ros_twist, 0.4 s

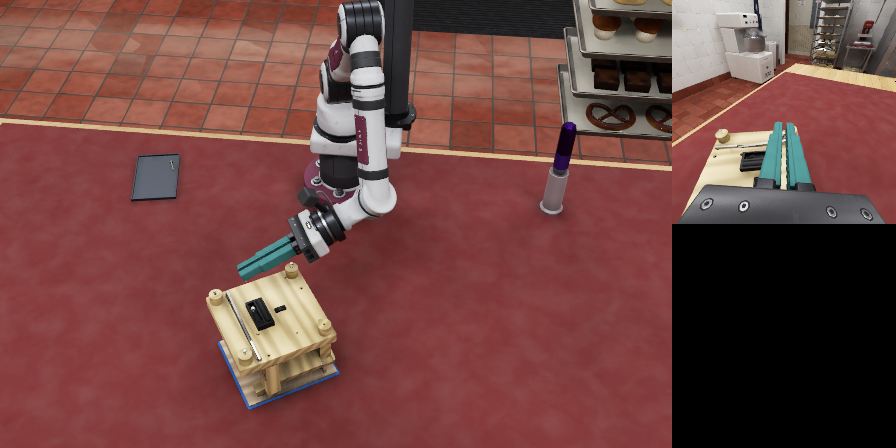R 426 -109 195, 43 -83 -36, -90 -43 -8, 5. Camera 1340 169 1224, -71 -10 -70, -13 99 -1

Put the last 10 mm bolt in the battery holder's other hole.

twist: {linear: {x: 0.095, y: 0.064, z: -0.074}, angular: {x: -0.24, y: -0.02, z: 0.41}}
gripper: {position: 0.005}
